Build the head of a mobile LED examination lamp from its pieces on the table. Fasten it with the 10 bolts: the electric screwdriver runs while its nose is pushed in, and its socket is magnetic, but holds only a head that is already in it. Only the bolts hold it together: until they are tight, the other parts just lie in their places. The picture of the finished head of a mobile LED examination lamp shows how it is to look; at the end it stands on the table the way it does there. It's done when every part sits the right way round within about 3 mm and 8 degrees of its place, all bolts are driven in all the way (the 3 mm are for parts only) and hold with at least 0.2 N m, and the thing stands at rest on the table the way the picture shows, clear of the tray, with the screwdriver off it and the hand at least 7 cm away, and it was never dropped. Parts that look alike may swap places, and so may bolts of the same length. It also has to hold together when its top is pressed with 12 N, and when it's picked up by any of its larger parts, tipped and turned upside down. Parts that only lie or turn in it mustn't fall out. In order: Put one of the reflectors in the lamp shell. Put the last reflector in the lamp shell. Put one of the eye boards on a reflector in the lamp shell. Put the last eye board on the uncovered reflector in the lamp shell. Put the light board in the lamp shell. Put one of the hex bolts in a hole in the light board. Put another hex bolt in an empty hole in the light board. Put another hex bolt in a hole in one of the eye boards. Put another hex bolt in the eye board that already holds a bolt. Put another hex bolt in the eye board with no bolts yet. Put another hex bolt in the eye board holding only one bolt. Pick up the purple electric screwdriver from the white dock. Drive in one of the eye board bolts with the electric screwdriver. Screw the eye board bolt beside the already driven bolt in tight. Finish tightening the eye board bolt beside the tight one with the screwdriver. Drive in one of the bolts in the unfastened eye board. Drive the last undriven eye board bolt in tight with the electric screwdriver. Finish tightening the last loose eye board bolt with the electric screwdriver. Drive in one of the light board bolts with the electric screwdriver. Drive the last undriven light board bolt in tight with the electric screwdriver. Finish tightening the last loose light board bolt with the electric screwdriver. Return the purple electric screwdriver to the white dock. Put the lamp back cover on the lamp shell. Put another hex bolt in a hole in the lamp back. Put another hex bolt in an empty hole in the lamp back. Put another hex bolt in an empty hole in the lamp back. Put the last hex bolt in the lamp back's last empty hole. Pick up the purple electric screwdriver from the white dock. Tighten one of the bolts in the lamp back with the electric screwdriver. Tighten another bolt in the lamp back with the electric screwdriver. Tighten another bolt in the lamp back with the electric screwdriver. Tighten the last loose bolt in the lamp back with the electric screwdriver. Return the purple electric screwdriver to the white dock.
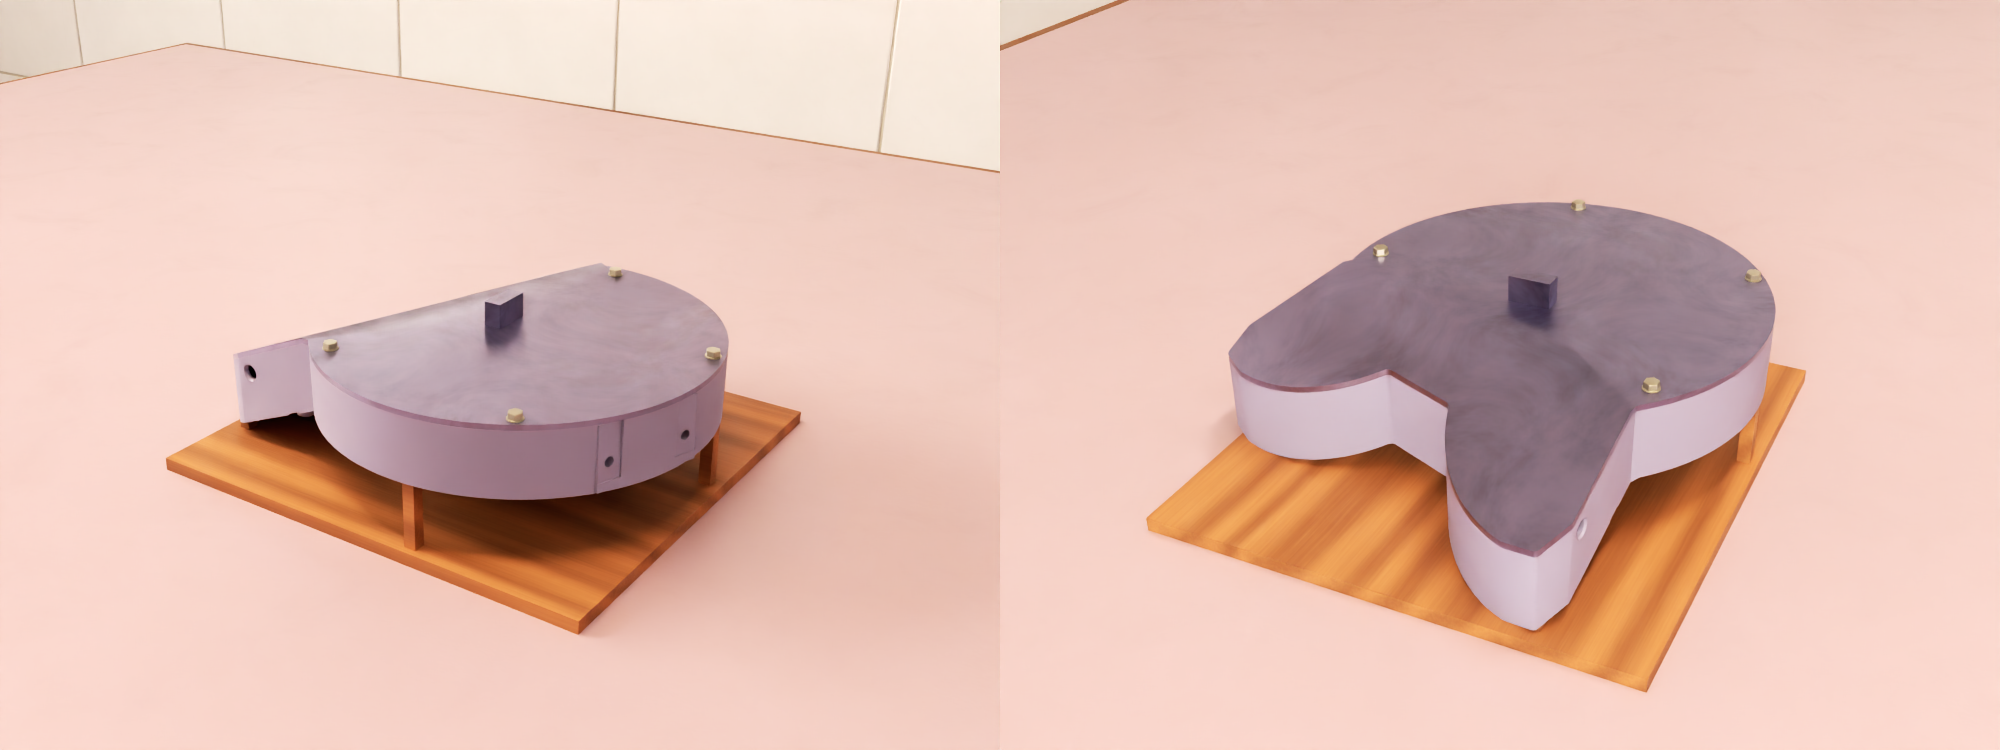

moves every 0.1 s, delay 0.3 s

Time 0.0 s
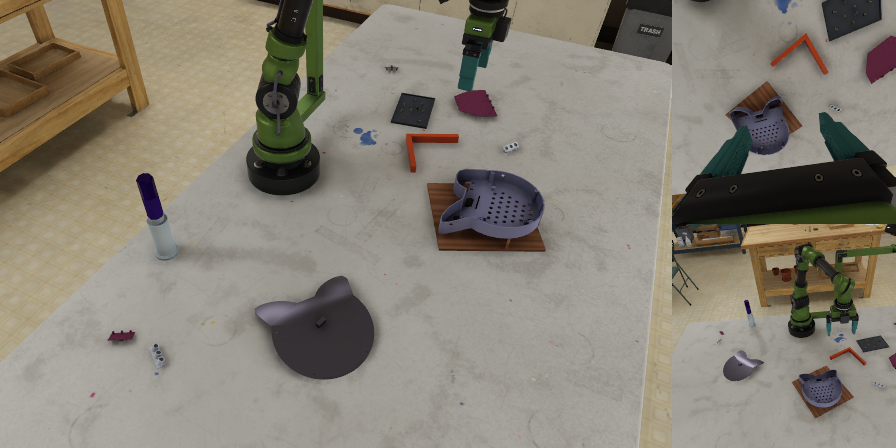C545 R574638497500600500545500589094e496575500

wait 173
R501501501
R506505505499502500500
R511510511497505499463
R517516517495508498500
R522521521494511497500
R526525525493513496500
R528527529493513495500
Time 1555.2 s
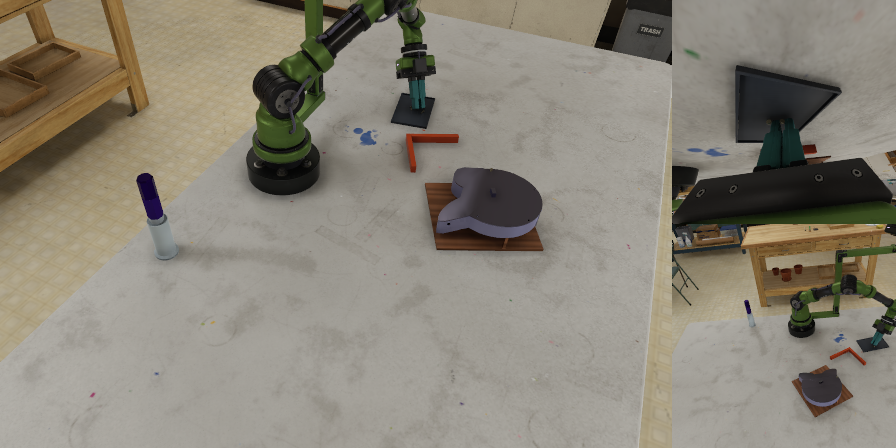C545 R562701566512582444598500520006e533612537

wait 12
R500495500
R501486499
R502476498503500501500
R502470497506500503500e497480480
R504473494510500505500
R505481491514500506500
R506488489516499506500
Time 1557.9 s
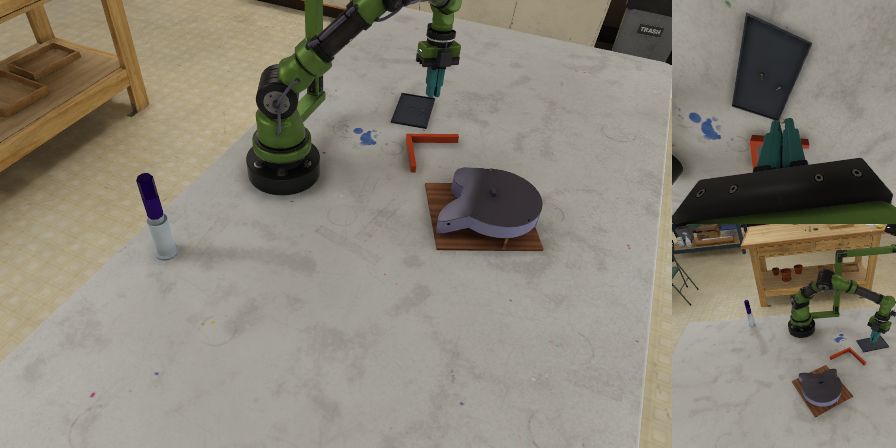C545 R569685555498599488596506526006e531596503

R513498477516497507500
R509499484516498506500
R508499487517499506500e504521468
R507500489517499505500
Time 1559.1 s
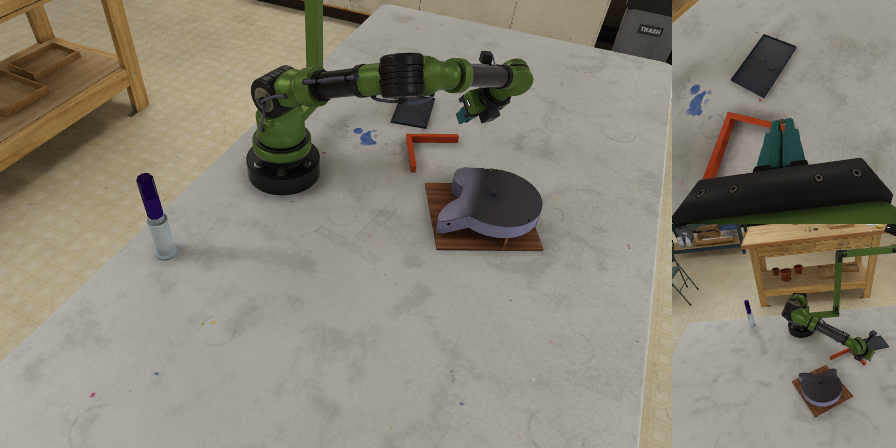C545 R583687531476578557592500539006e533619459

R500507500
hold
hold
hold
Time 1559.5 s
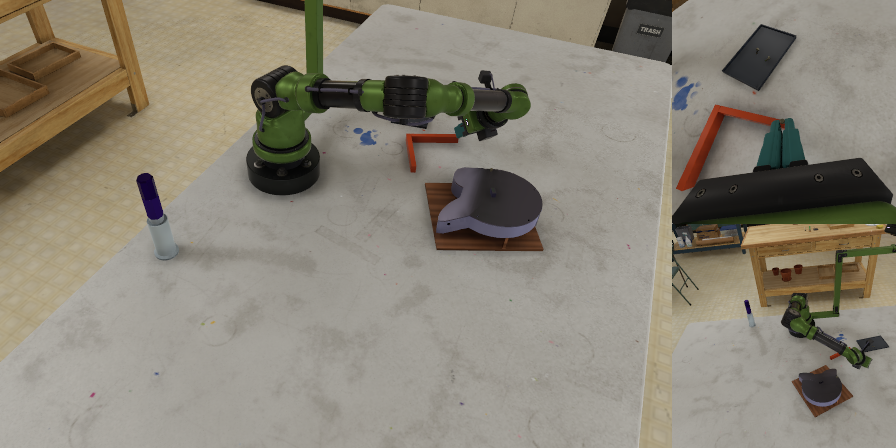C545 R583696530475576561592500539006e535626457

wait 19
R500502500
R500507500
R500508501
R500505500
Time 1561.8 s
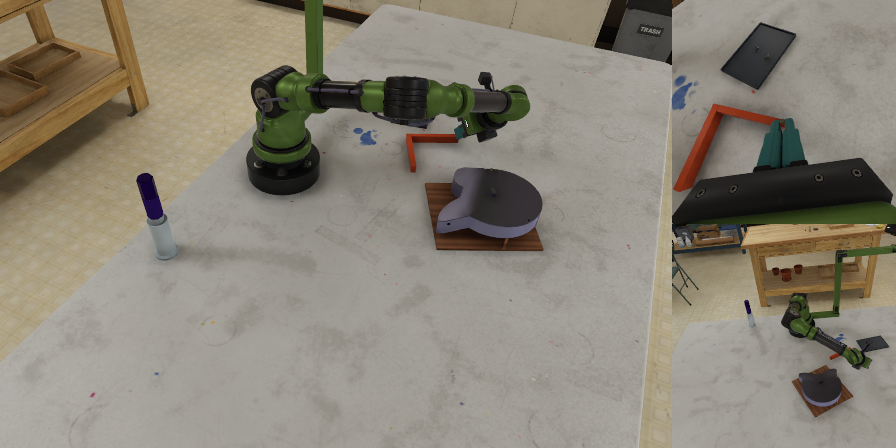C545 R583696530475576560592500538006e535626457

R500504499
R500504499
hold
R500502500
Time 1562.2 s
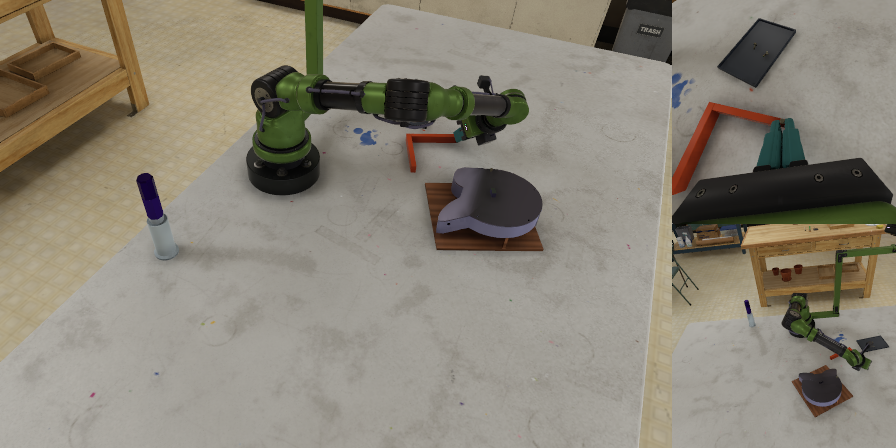C545 R583698531475576560592499539006e536628457

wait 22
R500501500
R500501500500500500509
hold
hold
hold
hold
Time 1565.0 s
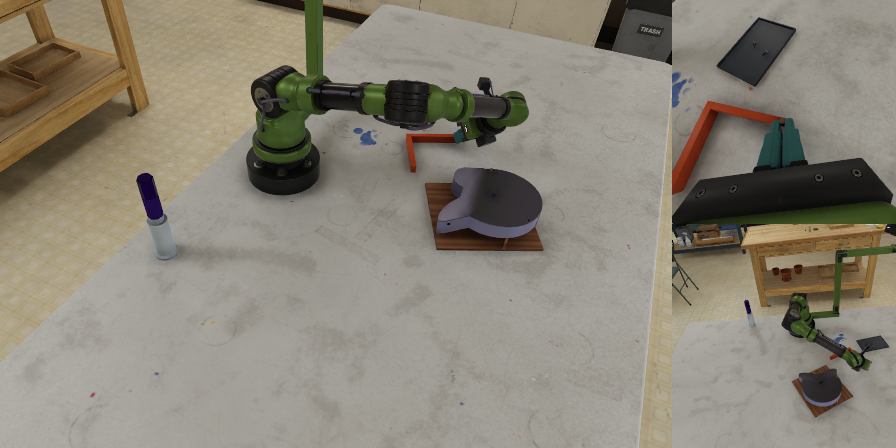C545 R583699531475575561592499538006e536628457

hold
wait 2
R501499500499500499500
R501499499495500498500
R500499499491500497500
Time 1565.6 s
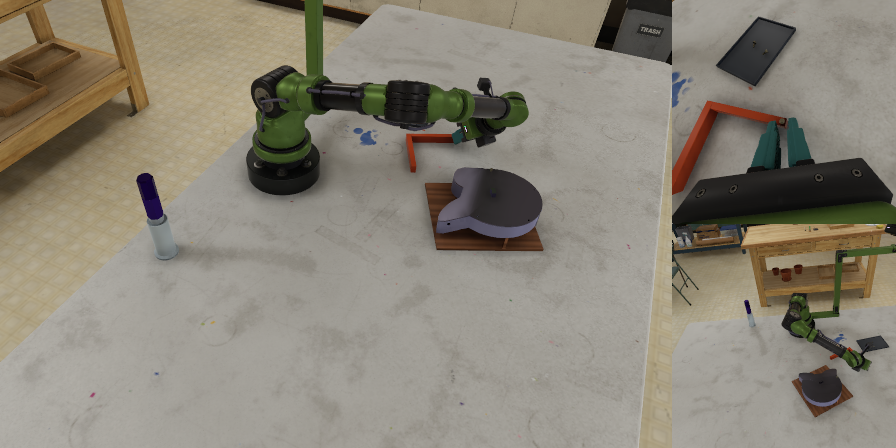C545 R583699531475575561592500538015e536628457

R500499500488500495500
R501498500487500494500
R500498499486500494500e498478515
R500498499485500494500
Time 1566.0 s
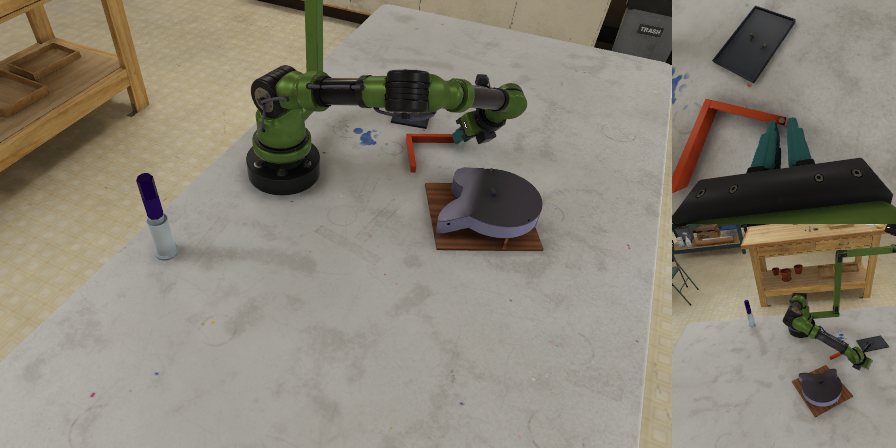C545 R583699530478582553592500538015e536624459

R500499499484500493500
R500499499484500493500
R501498499485500494500
R501498499485500494500
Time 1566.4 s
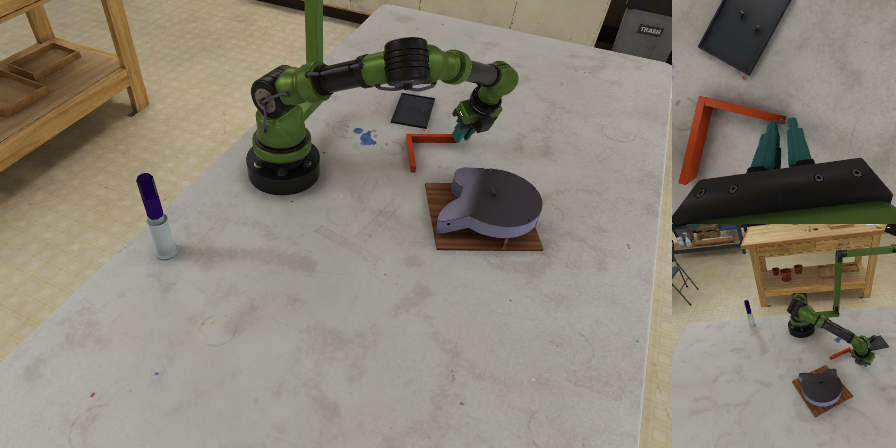C545 R584698530485592537592500539015e535614466

R500498499485500494500
R499498500485500494500
R500498500486500494500
R500498500488500495500
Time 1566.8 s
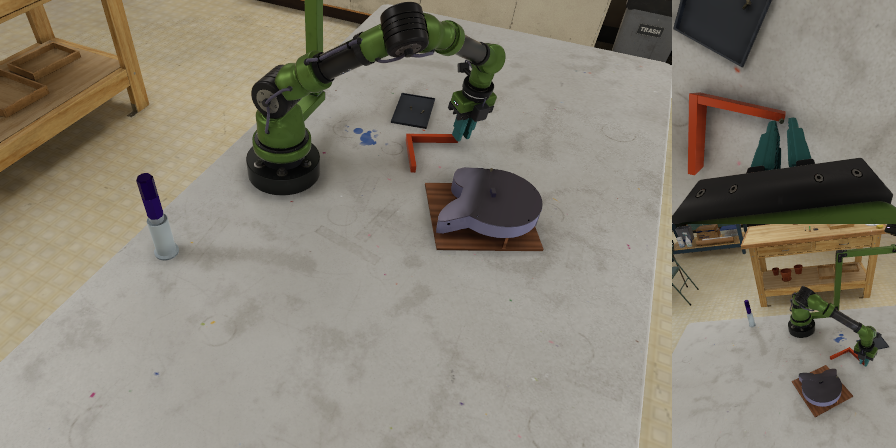C545 R584698529496599511592500539015e534605477

R499499500490500496500e499495515
R500499500492500496500
R500500499495500498500
R500500500
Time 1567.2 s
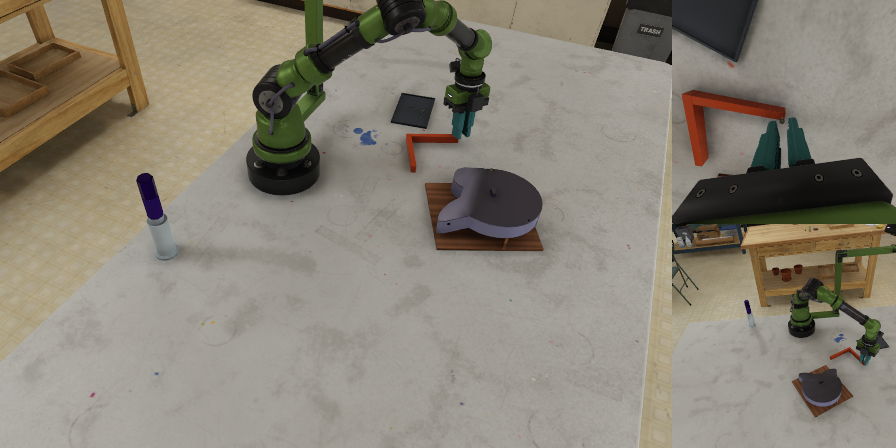C545 R584697529504600491592500538015e533600488

hold
hold
hold
hold
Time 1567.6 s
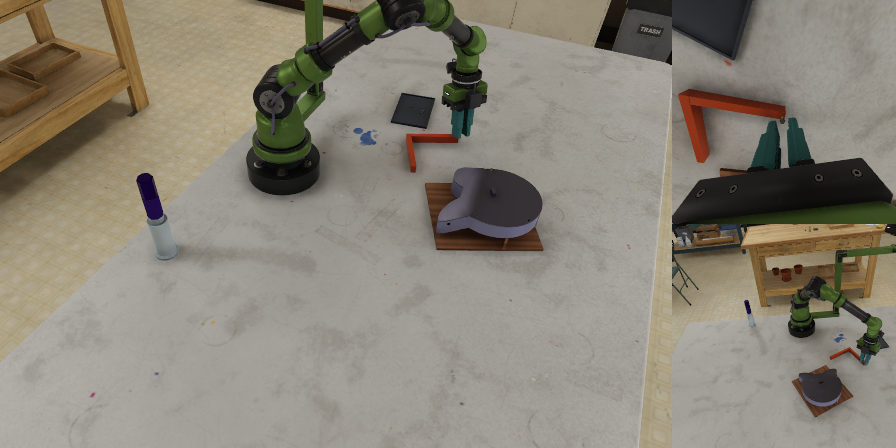C545 R584697529506599485592500538015e533599491

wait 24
R500500501
hold
hold
R500500500500500500492
hold
hold
hold
R500500500500500500497
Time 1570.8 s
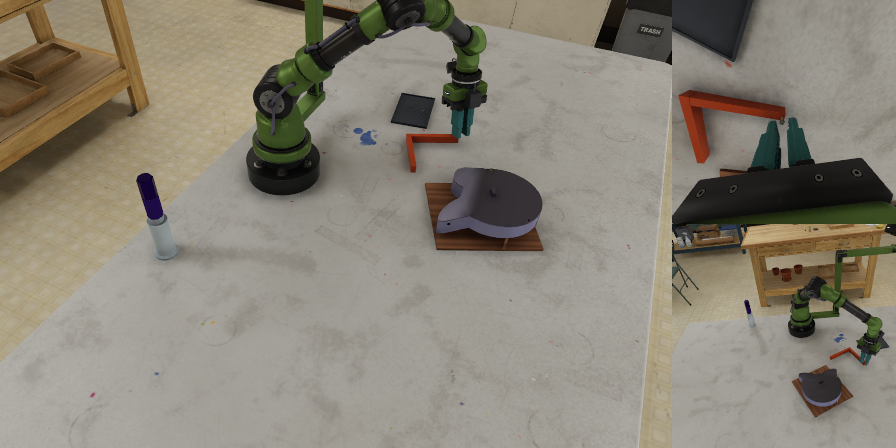C545 R584697530506599485592500538015e533599492

hold
hold
hold
hold
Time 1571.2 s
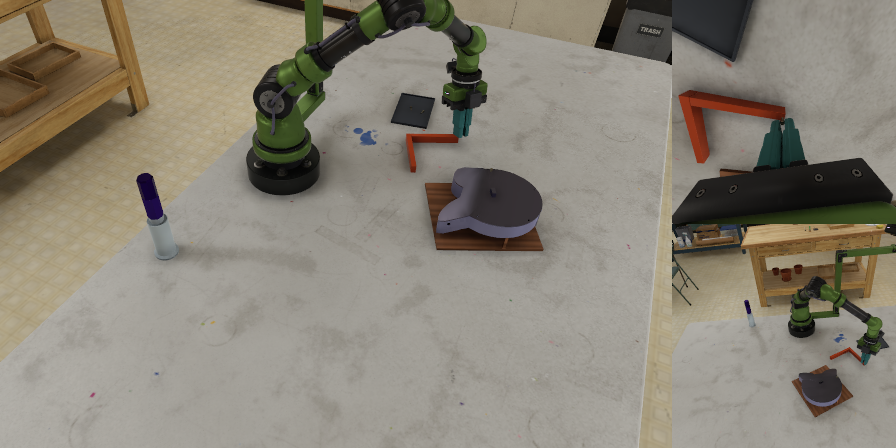C545 R584697530506599485592500538006e533599491

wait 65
R500494500
R500486500
R501478498
R502471496
R506470486
R511474473500499500500
R515480464501498500500e491496481
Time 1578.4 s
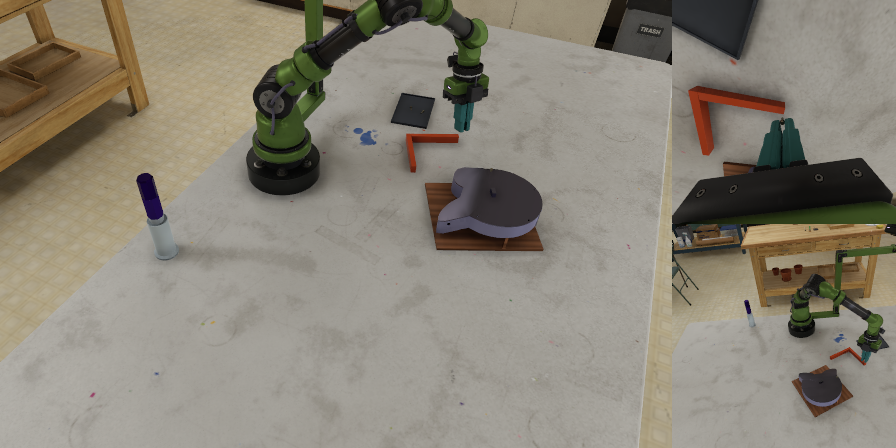C545 R584691529506599485592500539006e531596491

R518486458501498500500
R520490456500498500500
R520491456500498500500
R520491455500498500500
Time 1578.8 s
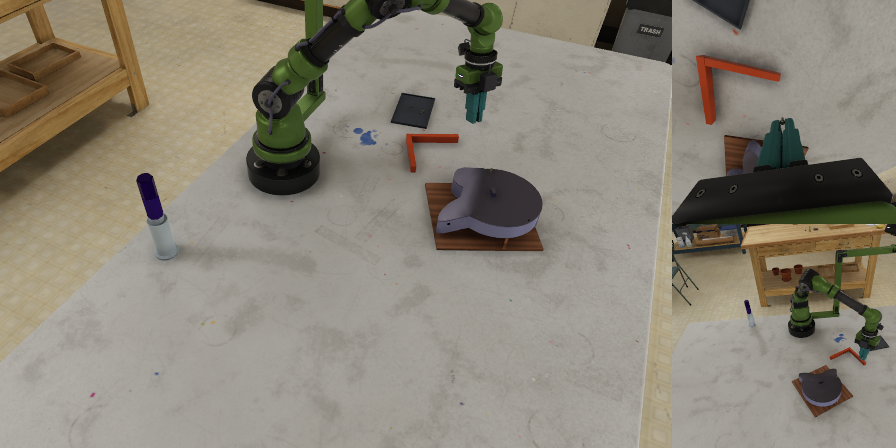C545 R587680521506599486592500539006e525592486

R520490455500498500500
R520491456499498500500
R520492456499498500500e505511485
R520491456500498499500
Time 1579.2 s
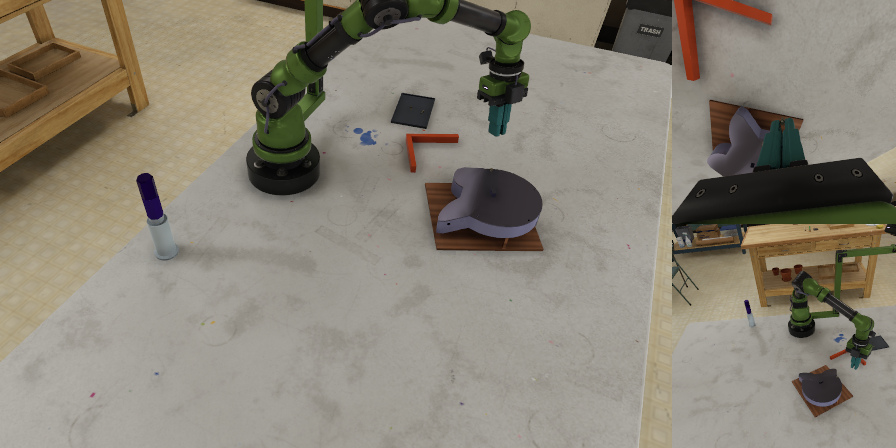C545 R597675499507599487590499543006e524593479

R520491457500498499500
R517498461499498500500
R514508468
R509516477499499499500
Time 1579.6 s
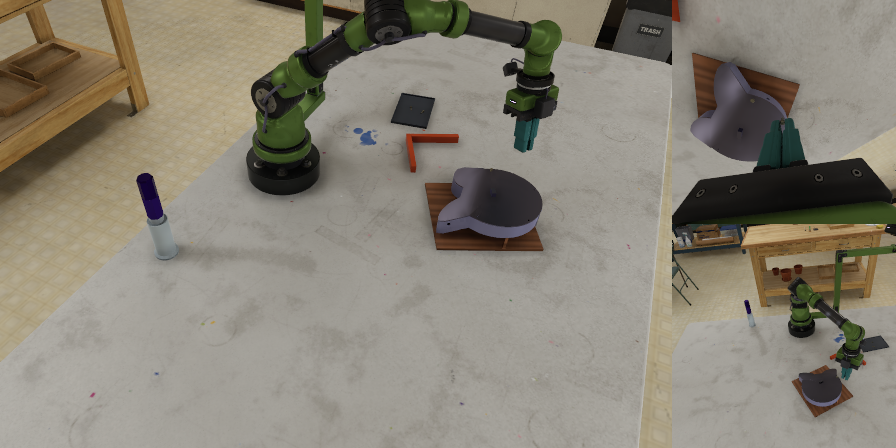C545 R605671480507599487589499546006e526598473

R505521488
R502522495
R501519499
R500512500
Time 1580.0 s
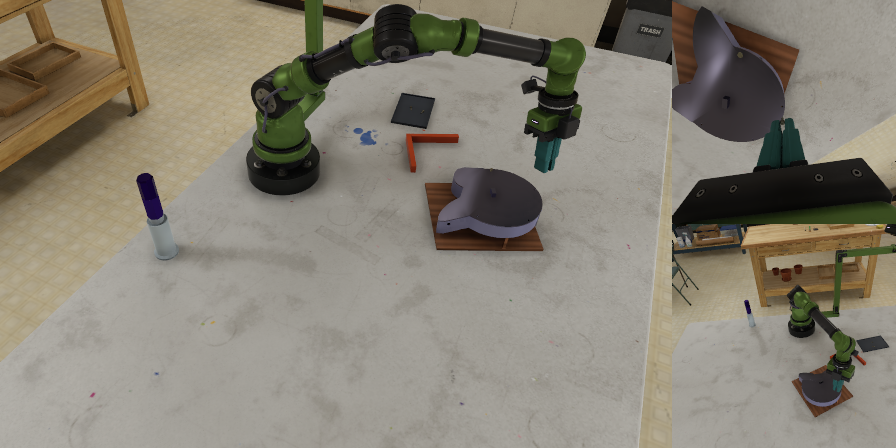C545 R611673465508599487588499548006e530604470

R500505501
hold
hold
hold
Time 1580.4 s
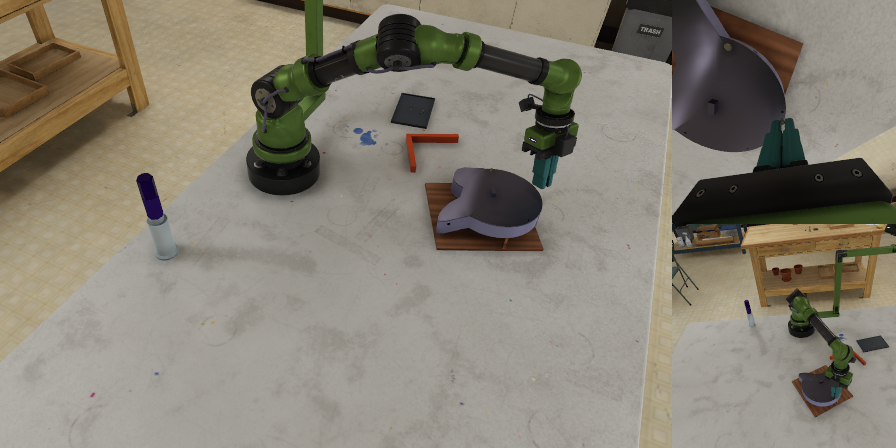C545 R612681464508599486588499548006e531607468

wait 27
R500501500
R500504500500500501500
R500506500
R500506500499500501500
R500504500
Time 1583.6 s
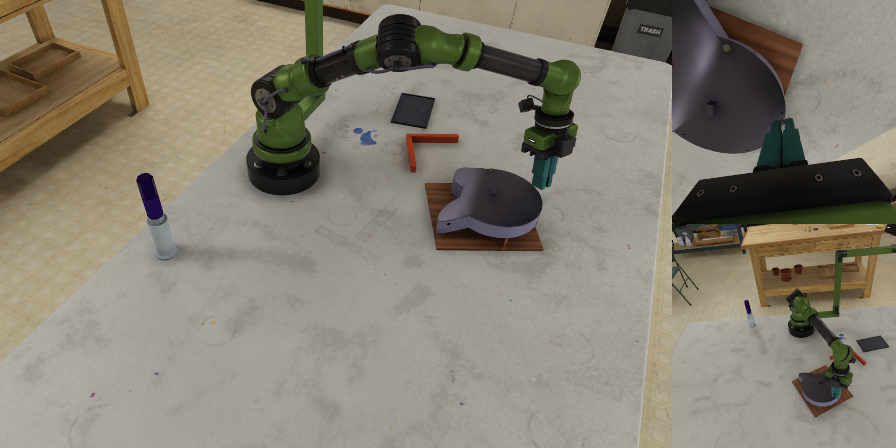C545 R612682464509599486588499548006e531607468

R500502500
hold
hold
hold
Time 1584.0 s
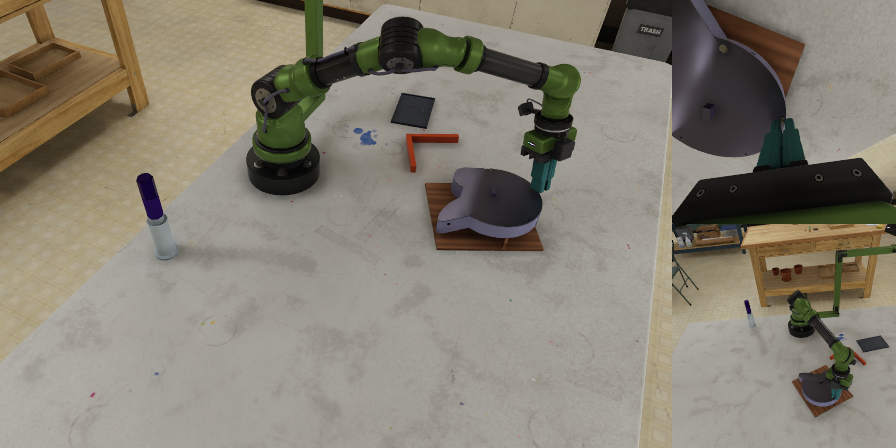C545 R612684464507599485588501548006e533608469

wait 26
R500502500
R500503500
R500503500
R500502500
hold
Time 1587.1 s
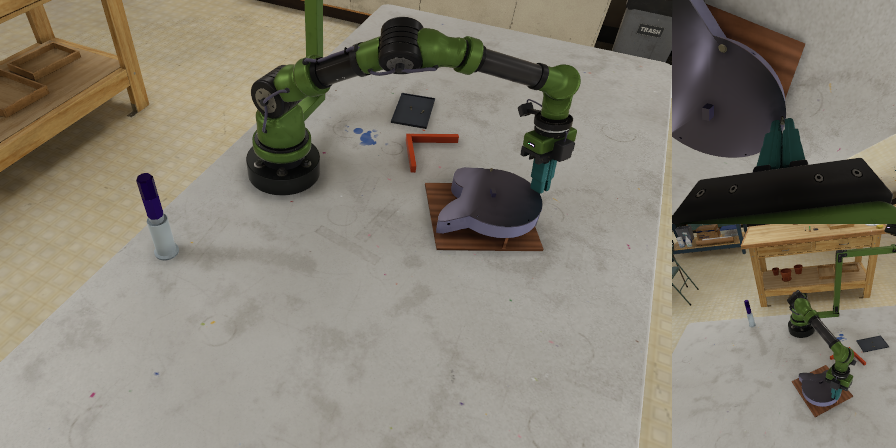C545 R612684464507599485588501548006e533608469

hold
hold
hold
hold
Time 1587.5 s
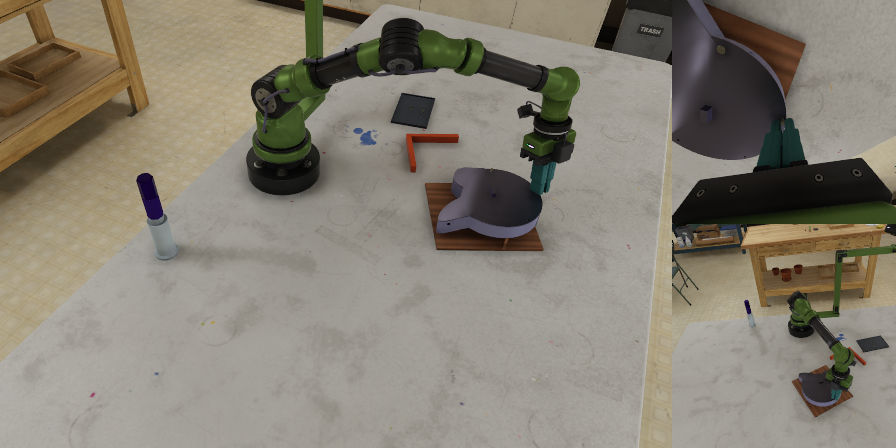C545 R612685464507599485588501548006e533609469

hold
hold
hold
hold
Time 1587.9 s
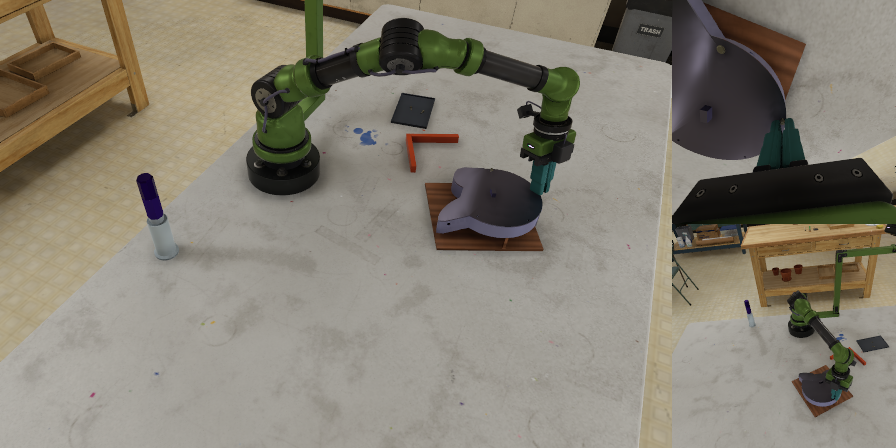C545 R612685464507599485588501548006e533609469

hold
hold
hold
hold
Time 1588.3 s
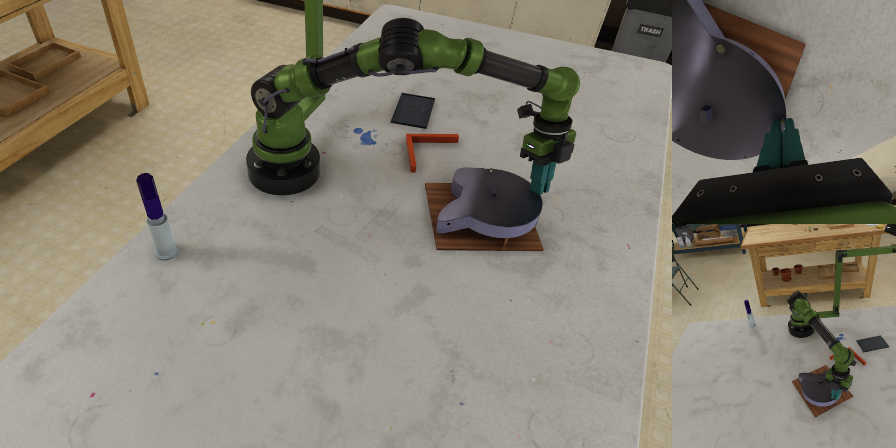C545 R612685464507599485588501548006e533609469

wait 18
R500501500
hold
R500501500500500500505
R500500500500500500504
hold
hold
hold
hold
hold
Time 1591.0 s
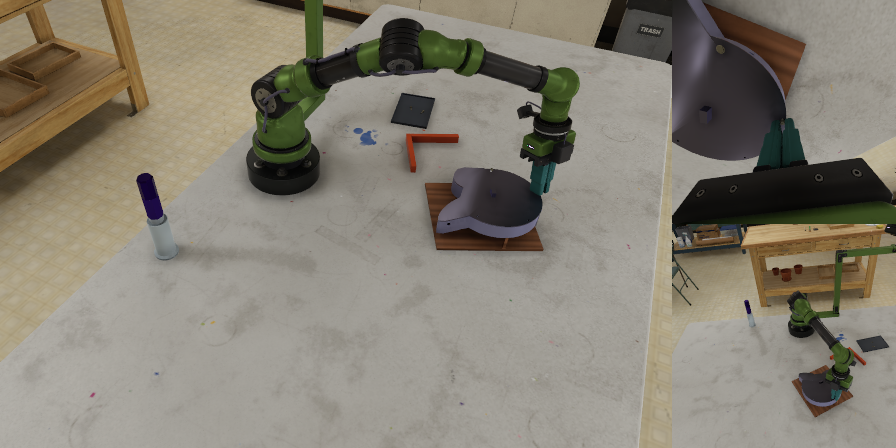C545 R612686464507599485588501548006e533609468

hold
hold
hold
hold
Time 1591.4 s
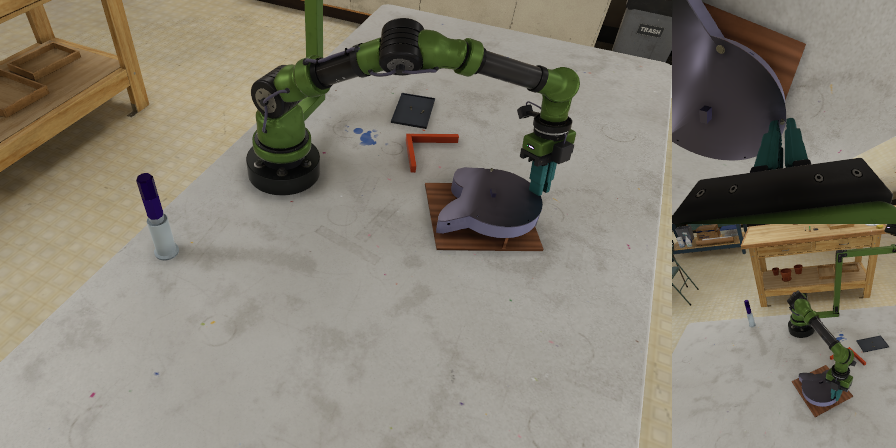C545 R612686464507599485588501548010e533609468

hold
hold
hold
hold
